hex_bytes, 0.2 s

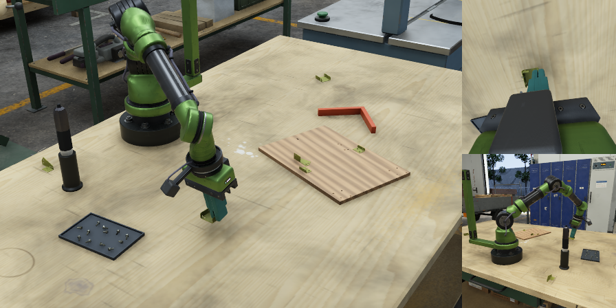R -38 696 1026, 15 97 19, 77 0 -63, 1. Camera 1503, -1 48 88, 100 2 0

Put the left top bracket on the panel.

9778F178278F7FF9BDFF6
